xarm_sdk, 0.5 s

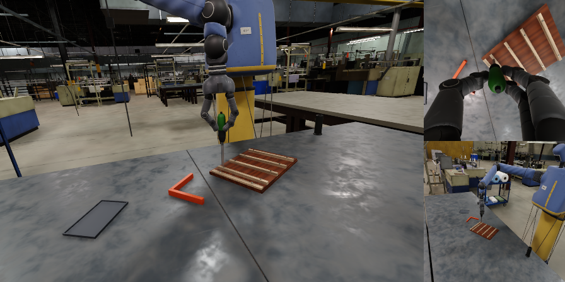R 735 -451 196, -1 3 -100, 21 98 2, 15, tips 0 -20 176, 15 22 178, -15 14 177. Base. Camera 1408 -690 374, -91 27 -31, 30 95 -6
arm.set_servo_cartesian([734.7, -450.6, 195.6, 178.6, -0.9, 168.0])
arm.set_gripper_position(85)
arm.move_thumb(0.0, -20.1, 175.8)
arm.move_index(15.2, 21.7, 177.9)
arm.move_middle(-15.2, 13.6, 177.2)
base.move(0.0, 0.0, 0.0)

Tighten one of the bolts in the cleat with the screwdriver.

arm.set_servo_cartesian([760.1, -442.5, 220.2, 178.6, -1.0, 168.0])
arm.set_gripper_position(4)
arm.move_thumb(0.0, 2.7, 165.9)
arm.move_index(15.2, -2.8, 167.7)
arm.move_middle(-15.2, 0.7, 172.2)
base.move(0.0, 0.2, 0.0)
